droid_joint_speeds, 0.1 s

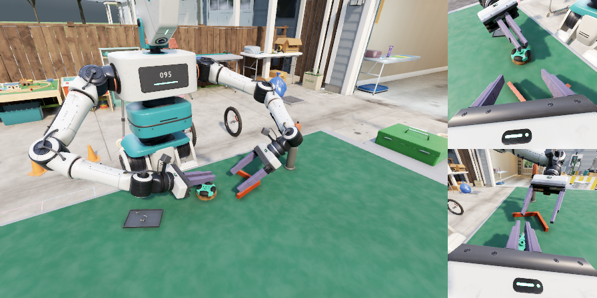R joints 46 41 -70 90 -44 45 -82, 442 13 74, -3 96 -28, 99 -1 -12, 13. L joints 75 33 -93 58 -44 79 -102, 494 105 55, -32 -70 -64, -91 42 0, 103. Torso joints 315. Base. Camera 1038 -371 583, -70 53 -48, 59 81 2

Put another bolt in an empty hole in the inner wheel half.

[0.49, 0.10, -0.34, -0.14, 0.05, 0.51, 1.16, 0.90, 0.00, 0.00, 0.00, 0.00, 0.00, 0.00, 0.00, 0.19, 0.000, 0.000, 0.000, 0.00]
